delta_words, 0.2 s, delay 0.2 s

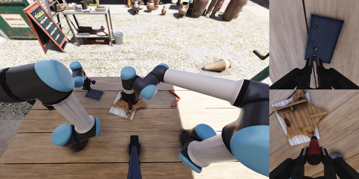R -32 643 359, 0 100 -2, 82 -1 -57, 34. L -433 795 588, 0 100 0, -11 0 -99, 10. Camera 855, 0 81 59, 100 0 0

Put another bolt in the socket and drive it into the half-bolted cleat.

R down 4 tipaway 0 close 34 L down 22 ccw 1
